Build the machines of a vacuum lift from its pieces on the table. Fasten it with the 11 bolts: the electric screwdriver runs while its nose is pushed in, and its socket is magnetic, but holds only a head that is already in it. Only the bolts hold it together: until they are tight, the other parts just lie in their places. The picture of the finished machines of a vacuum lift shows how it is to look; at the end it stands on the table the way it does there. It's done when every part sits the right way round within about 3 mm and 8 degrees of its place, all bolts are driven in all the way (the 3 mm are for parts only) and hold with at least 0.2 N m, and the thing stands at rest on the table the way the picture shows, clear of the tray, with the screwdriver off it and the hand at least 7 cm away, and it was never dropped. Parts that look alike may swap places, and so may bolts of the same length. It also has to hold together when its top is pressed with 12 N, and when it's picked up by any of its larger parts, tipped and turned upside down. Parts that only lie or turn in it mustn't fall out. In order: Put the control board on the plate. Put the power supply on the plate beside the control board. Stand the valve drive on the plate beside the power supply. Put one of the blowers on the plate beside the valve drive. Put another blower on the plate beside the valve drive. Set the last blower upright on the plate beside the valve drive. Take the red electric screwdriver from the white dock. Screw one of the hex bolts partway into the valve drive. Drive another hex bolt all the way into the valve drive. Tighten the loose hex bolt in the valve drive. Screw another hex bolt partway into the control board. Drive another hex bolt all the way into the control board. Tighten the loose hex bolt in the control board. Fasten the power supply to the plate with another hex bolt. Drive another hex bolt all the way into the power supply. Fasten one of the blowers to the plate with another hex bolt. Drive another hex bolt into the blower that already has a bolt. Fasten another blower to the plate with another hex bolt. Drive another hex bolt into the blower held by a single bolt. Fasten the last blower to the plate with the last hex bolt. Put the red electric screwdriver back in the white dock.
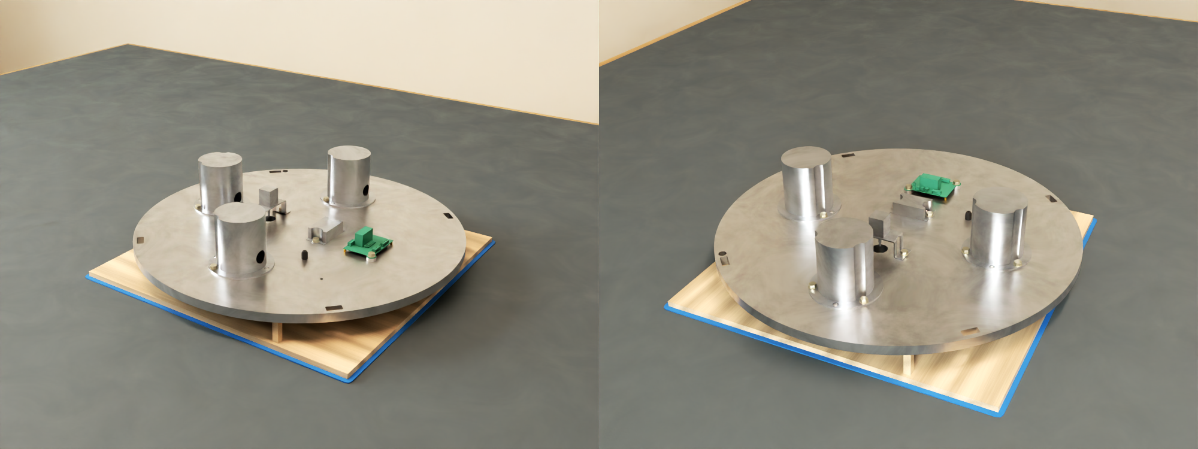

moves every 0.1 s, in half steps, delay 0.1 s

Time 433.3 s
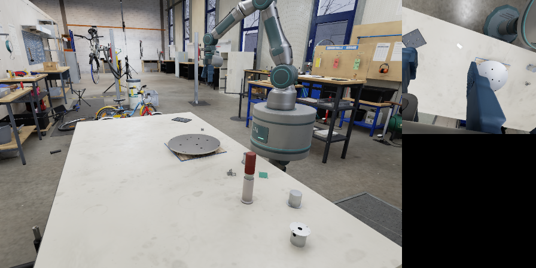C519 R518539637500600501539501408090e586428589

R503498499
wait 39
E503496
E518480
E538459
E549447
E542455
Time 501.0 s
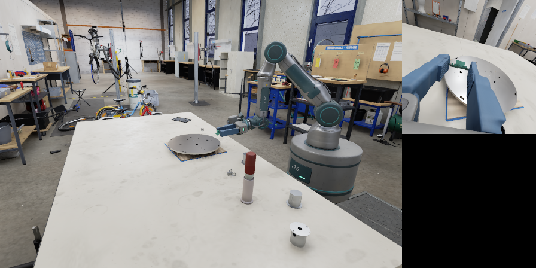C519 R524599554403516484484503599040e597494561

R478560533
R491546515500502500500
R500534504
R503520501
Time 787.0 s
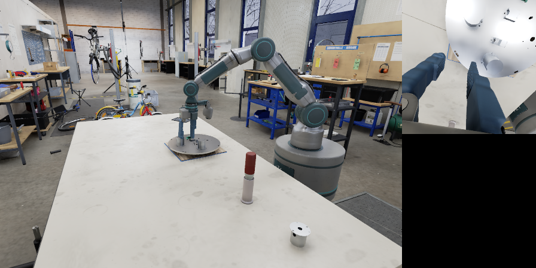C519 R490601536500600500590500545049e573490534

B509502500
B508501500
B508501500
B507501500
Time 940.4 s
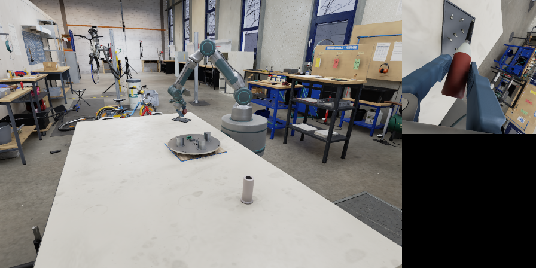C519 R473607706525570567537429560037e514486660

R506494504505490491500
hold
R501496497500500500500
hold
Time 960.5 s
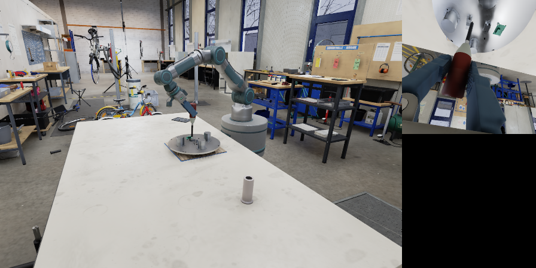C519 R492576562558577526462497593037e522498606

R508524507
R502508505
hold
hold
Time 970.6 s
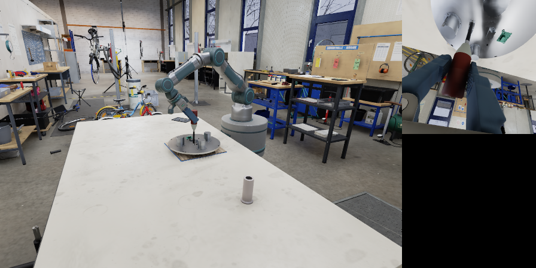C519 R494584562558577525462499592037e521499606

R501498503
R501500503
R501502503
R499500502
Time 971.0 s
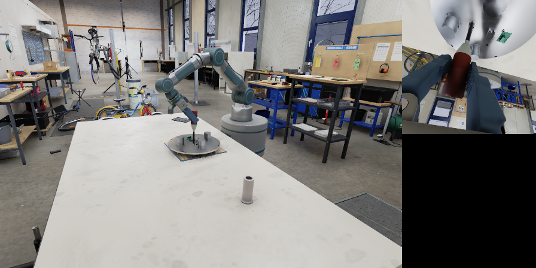C519 R494584562559577525462499592037e521499606

R499500502
hold
hold
hold
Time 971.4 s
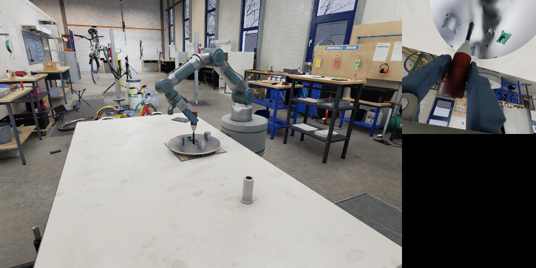C519 R494585562559577525462499592037e521500606

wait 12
R502496501
R503498499
hold
R501498503
R502498505
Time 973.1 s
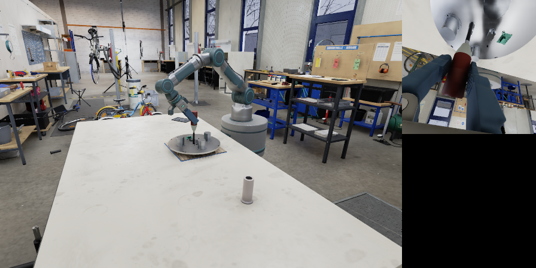C519 R494585561558577525462499592037e521500605

hold
hold
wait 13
R500494500
hold
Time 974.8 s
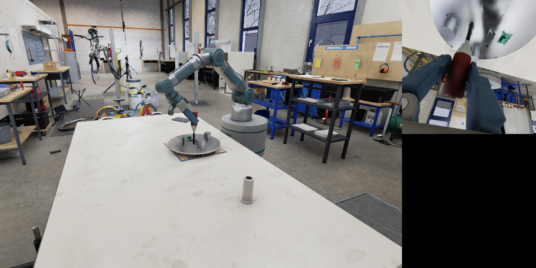C519 R494586562559577525462499592037e521500605

hold
hold
R501496503
R501498503
hold
R501498503
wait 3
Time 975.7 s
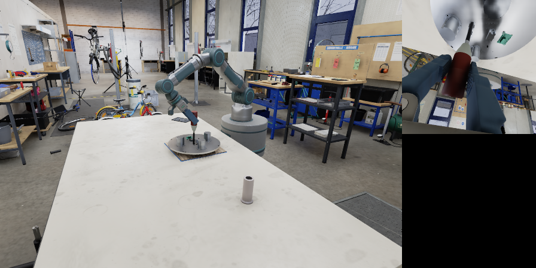C519 R494586561559577525462499592037e521500605

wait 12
R501496503
R501494503
hold
R500492504
hold
R499496502
R502498501
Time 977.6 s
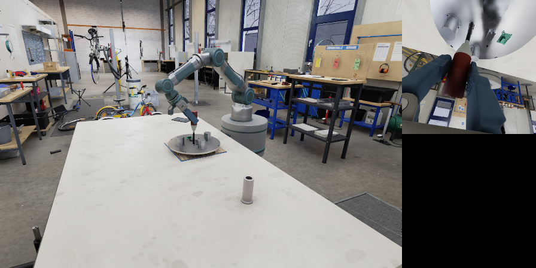C519 R494585562558577525462499592037e521500606

hold
hold
R501496503
hold
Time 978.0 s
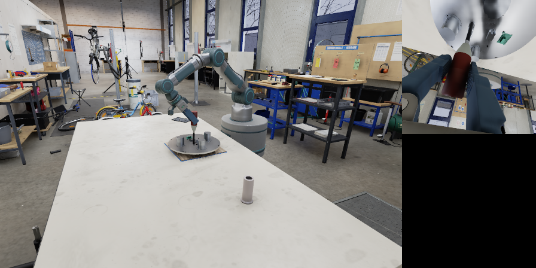C519 R494586561558577525462499592037e521500605

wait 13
R500494500
hold
R501494503
hold
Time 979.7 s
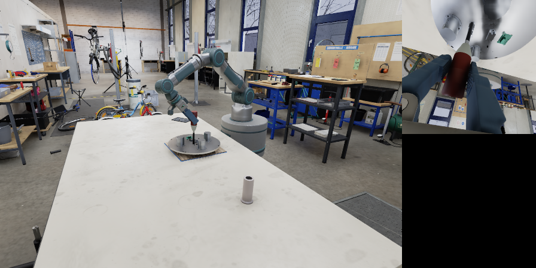C519 R494585561559577525462499592037e521500605

R500496504
R500498504
hold
R501498503
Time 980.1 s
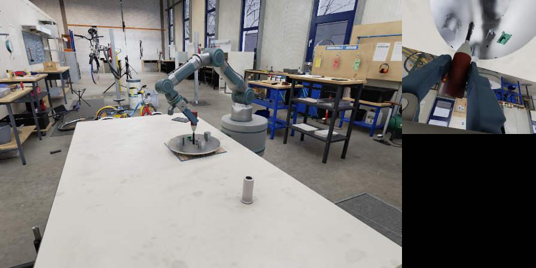C519 R494586562559577525462499592037e521500605

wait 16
R501498503
R501500503
R501502503
R502504501
R502504501
hold
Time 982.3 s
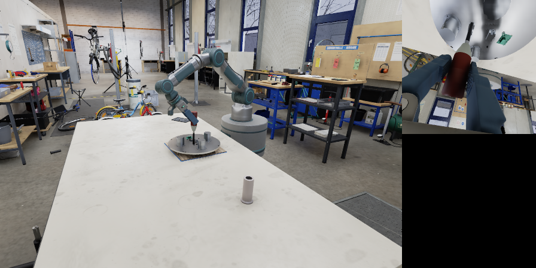C519 R494586561559577525462499592037e521500605

hold
R501502503
hold
hold
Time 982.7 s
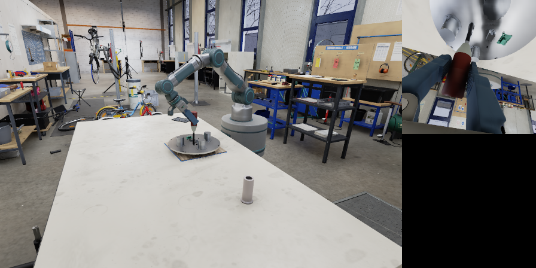C519 R494586561559577525462499592037e521501605

hold
hold
hold
hold
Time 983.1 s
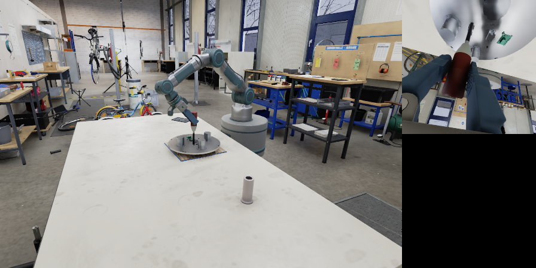C519 R494586561559577525462499592037e520501605

hold
hold
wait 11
R502504501
hold
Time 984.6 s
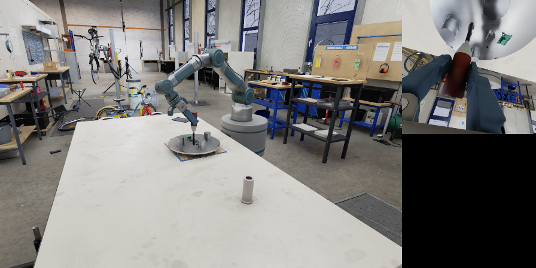C519 R494586561559577525462499592037e521501605

hold
hold
hold
hold
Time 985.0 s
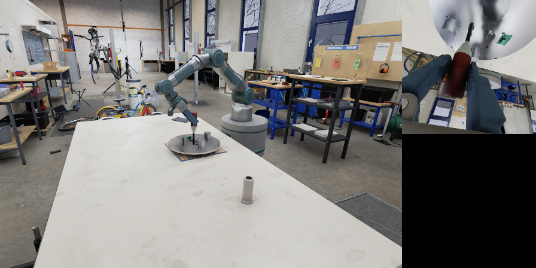C519 R494587561559577525462499592037e520501605

hold
hold
hold
hold
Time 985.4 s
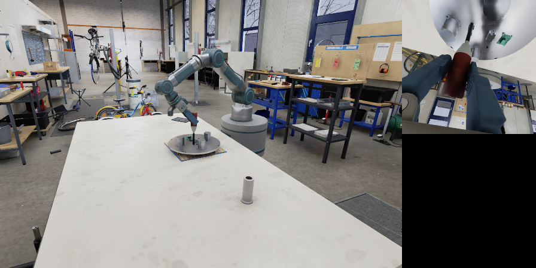C519 R494587561559577525462499592037e520501605

hold
hold
hold
hold
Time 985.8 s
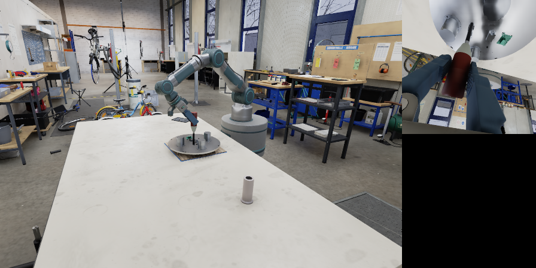C519 R494587561559577525462499592037e520501605

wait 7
R501500503
R502496501
R502490501
R504482501
R503474503
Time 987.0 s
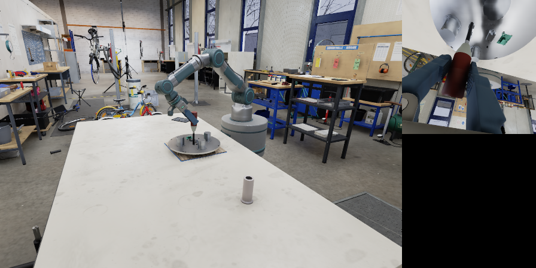C519 R494586561559577526462498592037e521501605

R499472502
R497480501
R498488499
hold
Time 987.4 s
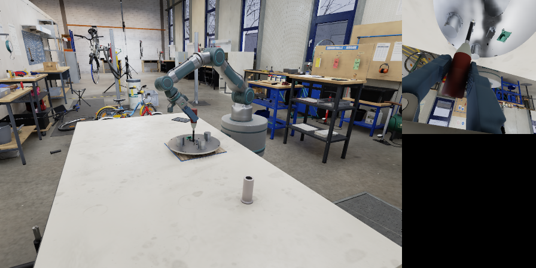C519 R493582561558577525462499592037e522499606

R501496503
hold
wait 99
R493484506497500501500
R482468512496502505500
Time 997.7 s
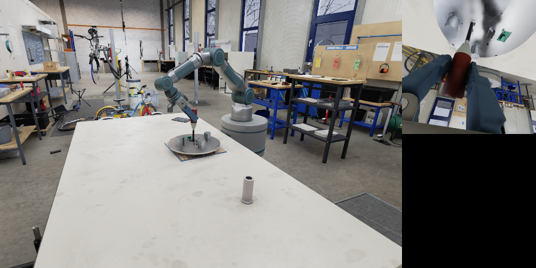C519 R493582561559577525462499592037e521499606

R464448520494502510500
R450432527490502515500
R444422538489508517500
R446418547489514517500
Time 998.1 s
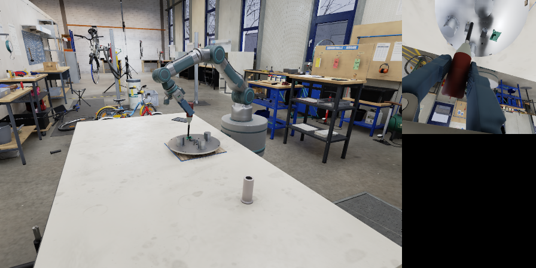C519 R486573564553582520463501593037e522495611

R456430564490528513500
R471448581494544511500
R486468592498554508500
R498482595499558504500
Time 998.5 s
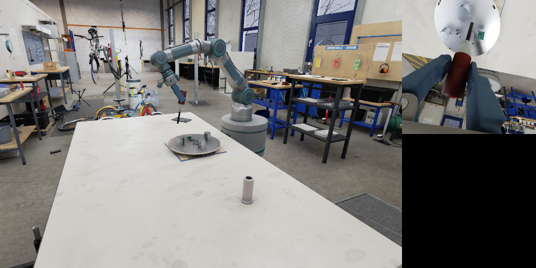C519 R476559577547588504483504598037e525485625

R502492591500560502500
R504496584500562502500
R506496582500562502500
R507496581501562502500
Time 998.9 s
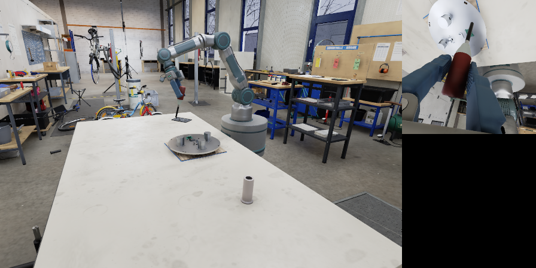C519 R476557598541589480534505594037e538473644

R504496580501562502500
R499496578501560502500
R499496579500560500500
R499496581499562501500
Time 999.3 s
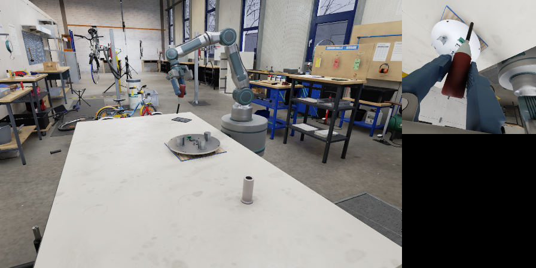C519 R476557614529589466568506573037e546469652

R500496581499562501500
R500496580499562502500
R499498577499562502500
R501498578497562503500
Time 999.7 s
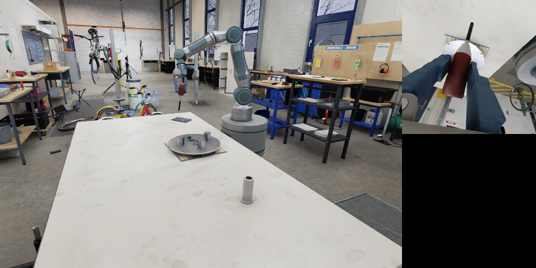C519 R476557631509589455594508534037e558465659

R502496577497562503500
R500494577497562504500
R501492576496560502500
R502492578496560502500
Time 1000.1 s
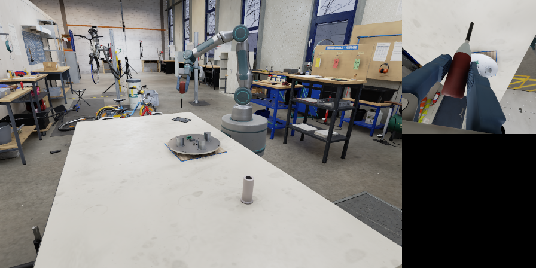C519 R476557648485587453599510487037e570463660

R501494579496562503500
R500494580495562504500
R500494583493562503500
R502494585493562504500
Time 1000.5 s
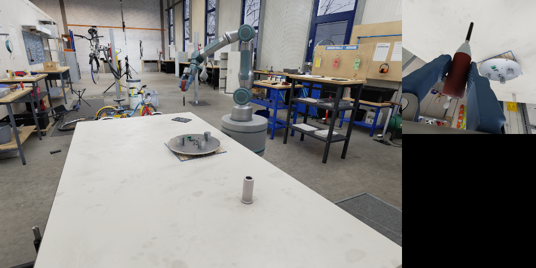C519 R476556665463584461582510444037e579463658

R505494585494562505500
R507494583491562506500
R506500586491560505500
R503508591490558505500
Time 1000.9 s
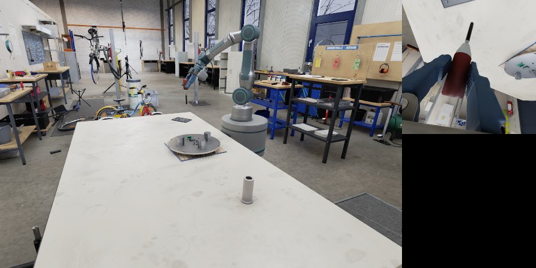C519 R476556684446581476548506412037e584463655

R502530587490552507500
R502556580494542506500
R501580566497526504500
R500590550500512500500
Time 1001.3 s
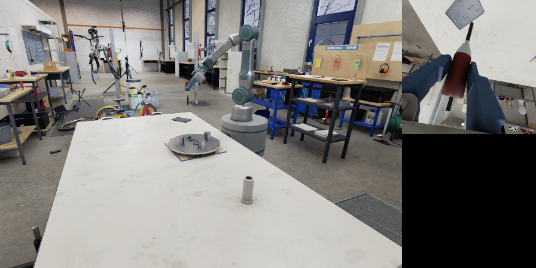C519 R477563702436577493512500401037e580463657

R499594536
R500592528
R499576518
R500552506
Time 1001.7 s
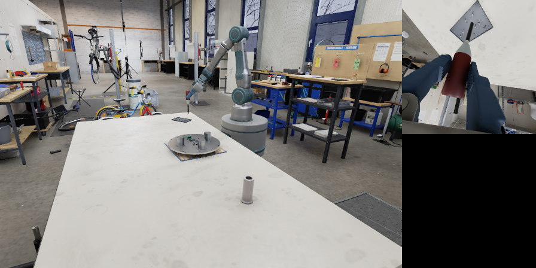C519 R476583711436577496506499400037e566465671

R500526498
hold
hold
hold
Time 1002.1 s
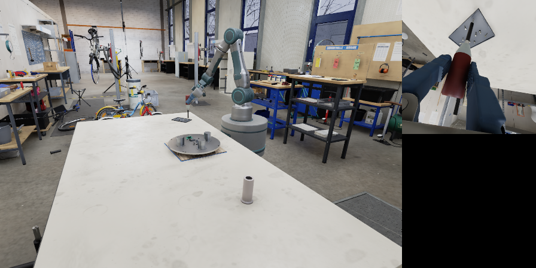C519 R476591712436577496506500400037e560466676

hold
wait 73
R502498498
R502504498
R500506498
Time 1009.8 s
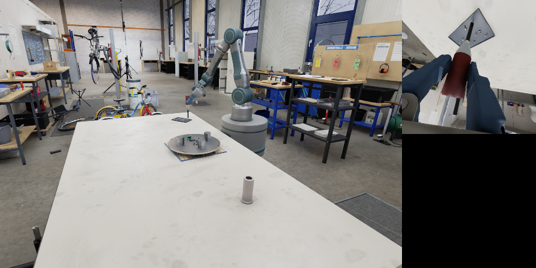C519 R476592712436577496507500400037e559467676

R500506498
R504504498500498500500
R512500497502492502500
R519498493502486502500
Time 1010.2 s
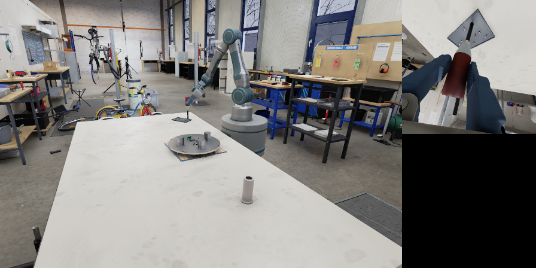C519 R475594712437577495507500400037e558467677

R525498488500478500500
R526498489500480500500
R521498496500488500500
R515496499
